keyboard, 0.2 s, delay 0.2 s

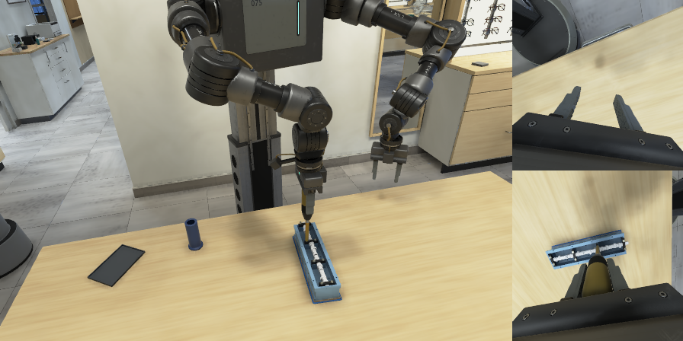R 106 553 739, -1 100 0, -11 0 99, 34. L 408 628 977, 0 100 0, 92 0 -39, 60. Base. Camera 744, -3 51 86, 100 7 0

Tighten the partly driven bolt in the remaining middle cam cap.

R> a1 f2 w1 x10
